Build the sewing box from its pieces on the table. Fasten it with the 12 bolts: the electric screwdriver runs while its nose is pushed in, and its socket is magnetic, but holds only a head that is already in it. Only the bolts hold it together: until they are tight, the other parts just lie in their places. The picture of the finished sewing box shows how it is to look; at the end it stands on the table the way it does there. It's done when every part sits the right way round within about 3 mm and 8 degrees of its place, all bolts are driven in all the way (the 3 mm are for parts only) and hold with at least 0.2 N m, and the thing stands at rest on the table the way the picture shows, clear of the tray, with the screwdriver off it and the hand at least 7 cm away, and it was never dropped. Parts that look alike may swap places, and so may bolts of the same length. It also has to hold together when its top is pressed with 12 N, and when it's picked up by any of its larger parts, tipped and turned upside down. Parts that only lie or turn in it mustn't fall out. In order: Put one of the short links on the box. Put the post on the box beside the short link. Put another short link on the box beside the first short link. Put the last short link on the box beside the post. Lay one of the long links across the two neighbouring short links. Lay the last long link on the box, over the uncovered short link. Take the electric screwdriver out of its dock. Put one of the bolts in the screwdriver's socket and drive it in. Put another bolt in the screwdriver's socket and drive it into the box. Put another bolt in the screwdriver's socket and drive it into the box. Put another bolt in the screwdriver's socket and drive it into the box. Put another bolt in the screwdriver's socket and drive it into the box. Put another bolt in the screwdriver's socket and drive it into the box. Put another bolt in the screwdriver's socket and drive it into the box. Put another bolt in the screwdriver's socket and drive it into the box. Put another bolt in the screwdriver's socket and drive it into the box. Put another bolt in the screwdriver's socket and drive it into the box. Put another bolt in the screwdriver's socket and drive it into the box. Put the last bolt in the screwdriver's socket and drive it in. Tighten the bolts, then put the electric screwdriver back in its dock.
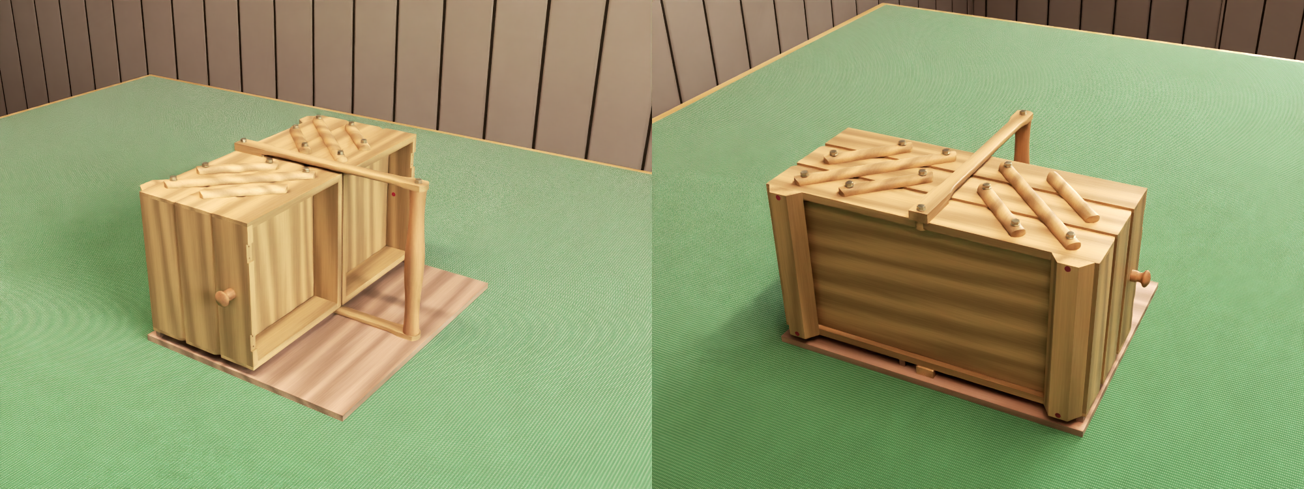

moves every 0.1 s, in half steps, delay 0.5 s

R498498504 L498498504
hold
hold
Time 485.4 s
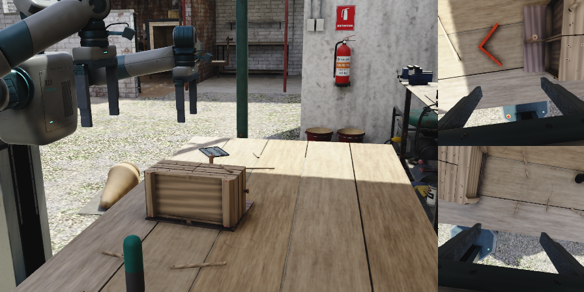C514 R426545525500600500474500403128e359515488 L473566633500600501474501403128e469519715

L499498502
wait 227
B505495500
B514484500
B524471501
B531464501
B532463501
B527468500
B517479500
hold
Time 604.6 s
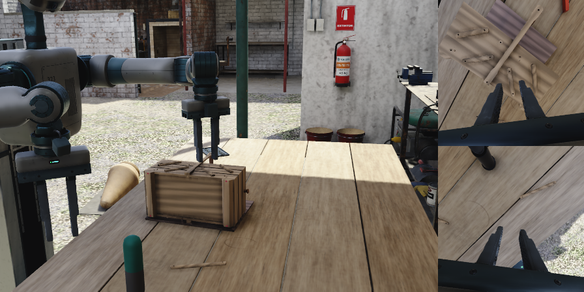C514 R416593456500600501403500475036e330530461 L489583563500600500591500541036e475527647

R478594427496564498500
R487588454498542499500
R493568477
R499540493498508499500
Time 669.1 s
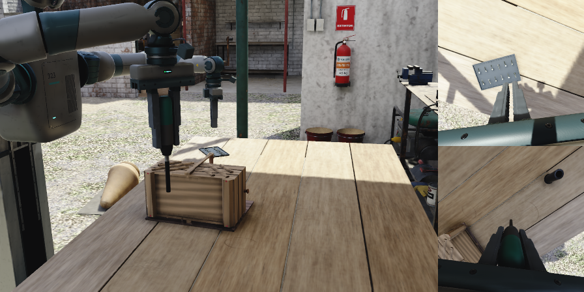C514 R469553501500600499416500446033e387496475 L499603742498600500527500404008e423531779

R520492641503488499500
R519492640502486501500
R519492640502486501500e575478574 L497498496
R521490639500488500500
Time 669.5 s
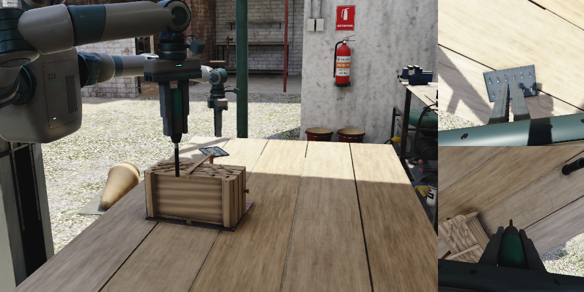C514 R473551524500600499420499439033e397492482 L502616749498600500533500406008e423534779

R521488639501488498500
R521486639501488498500
R520486638503486499500e570482594
R520488638503486499500
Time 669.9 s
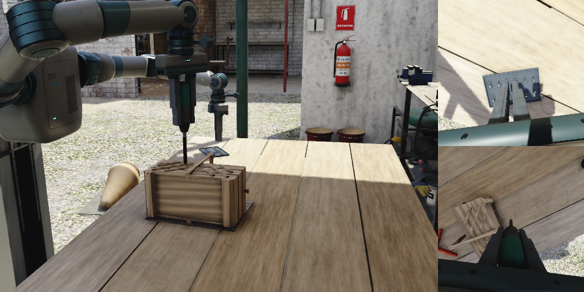C514 R477551547500600499425499434033e409489492 L502618750499600500533501406008e424534779

R520490641502488501500
R520490641501488498500
R520490641501488498500e559492617
R520490641501486498500
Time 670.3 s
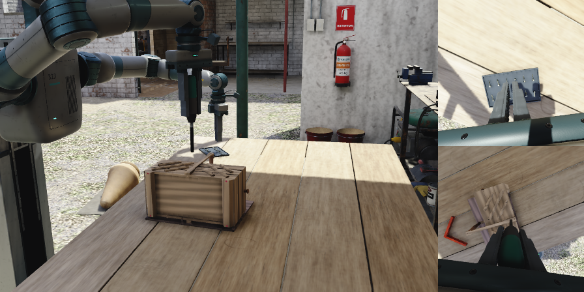C514 R480549567500600499429499429033e421485506 L502618749499600500533500406008e424534779

R519490640501488498500
R518488638501488498500
R517490630501488498500e536500622
R514490609501490498500
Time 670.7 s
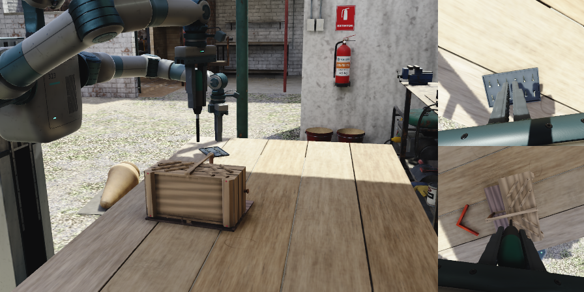C514 R484548590499600500434499425033e431483523 L502618749499600500533500406008e424534779

R509492582501492498500
R504494546
hold
hold
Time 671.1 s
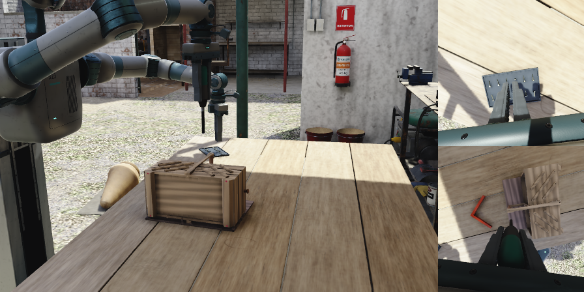C514 R487547612500600500440499420033e438483543 L502618749499600500533500406008e424534779

hold
hold
hold
hold
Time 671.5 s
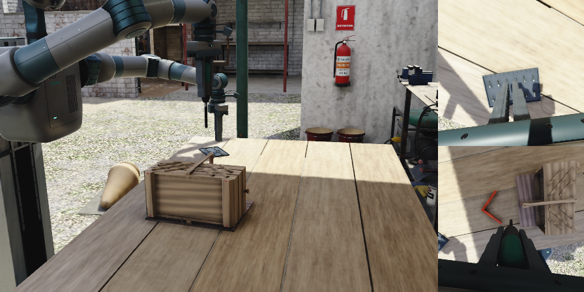C514 R489546623500600500442500418033e440483553 L502618749499600500533500406008e424534779

hold
hold
hold
hold
hold
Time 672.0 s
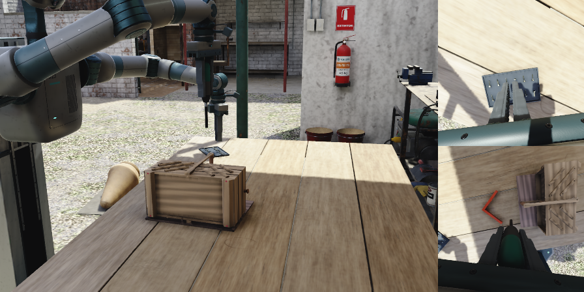C514 R489547623500600500442500418033e440483553 L502618749499600500533500406008e424534779

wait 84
L494500495501496498500
L482506487501492498500
L468516478500486500500
L459530471500482500500
L458540473500480500500
L468544480
L481536489500490500500
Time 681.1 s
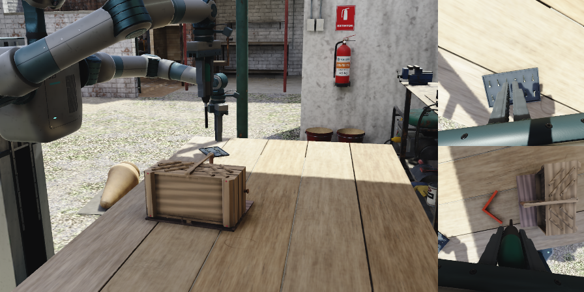C514 R489547623500600500442500418033e440483553 L501618749500600500535500406008e423534779

L492522494
hold
hold
hold
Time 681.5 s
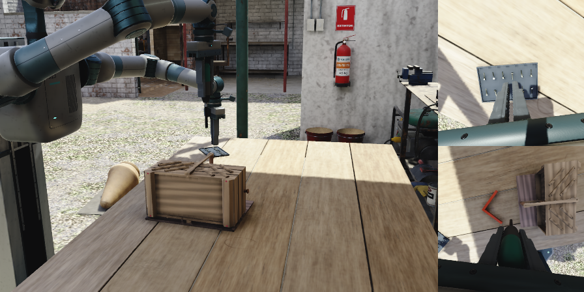C514 R489546623500600500442500418033e440483553 L496623745499600501543501410008e421535780

hold
hold
hold
hold
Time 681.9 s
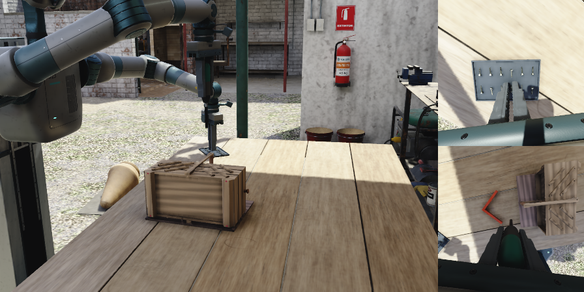C514 R489546623500600500442500418033e440483553 L495627744499600500545501411008e421535780

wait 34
L498500499
L497504501500502500500
L497510501
L496514500
L496514498
hold
L498504499
hold
